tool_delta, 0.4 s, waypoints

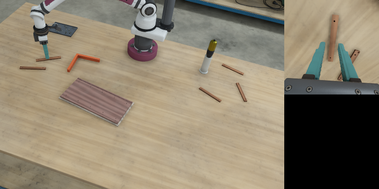R -415 986 1113, 0 100 0, 31 0 -95, 30. Camera 1781, 7 75 66, 100 -9 0

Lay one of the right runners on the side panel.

R503502518
